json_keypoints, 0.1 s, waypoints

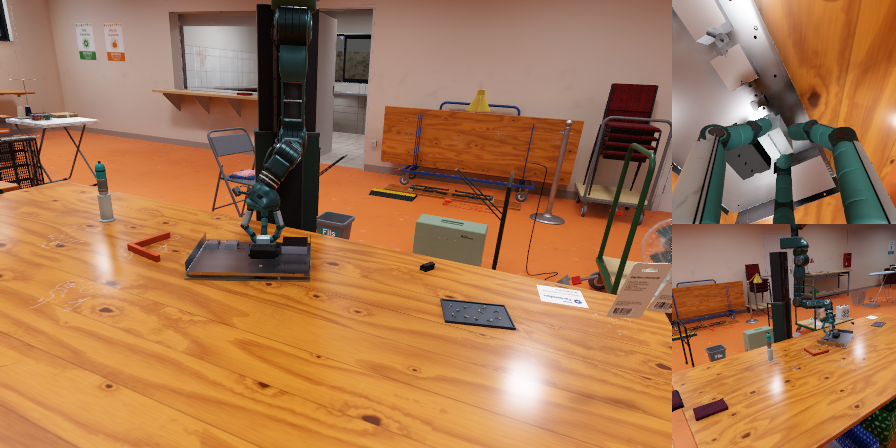R 318 -106 47, -5 -1 -100, -41 91 1, 26, tips 0 -26 151, 12 7 147, -21 12 151. Base. Camera 1453 -154 494, -92 21 -34, 21 98 5
{"arm": {"points": [324.3, -105.3, 166.4, 327.8, -127.3, 46.2, 309.0, -84.9, 46.8], "thumb": [0.0, -25.6, 151.4], "index": [12.4, 7.2, 147.2], "middle": [-21.2, 12.3, 150.8]}, "base": [0.0, 0.0, 0.000]}

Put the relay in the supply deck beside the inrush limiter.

{"arm": {"points": [324.0, -105.0, 164.3, 324.6, -120.1, 44.3, 312.3, -92.2, 44.6], "thumb": [-1.0, -17.4, 148.5], "index": [12.1, 7.1, 147.1], "middle": [-8.5, 9.4, 146.5]}, "base": [0.1, 0.0, 0.000]}
